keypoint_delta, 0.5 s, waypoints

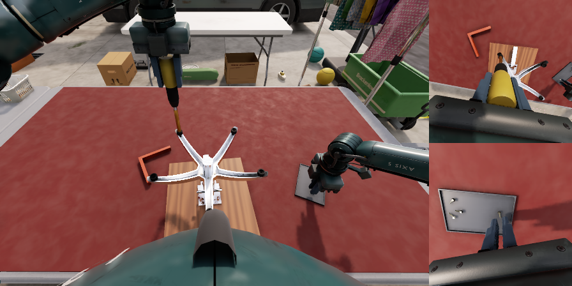R 333 561 313, 1 100 0, -10 0 -99, 9. L -108 229 417, 0 100 -1, 100 0 -1, 34. Base. Head 0 47. Camera 601, 0 73 68, 100 0 0

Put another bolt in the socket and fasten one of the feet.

R500499500500501505499501496 L501499500465500499534500499 E500500
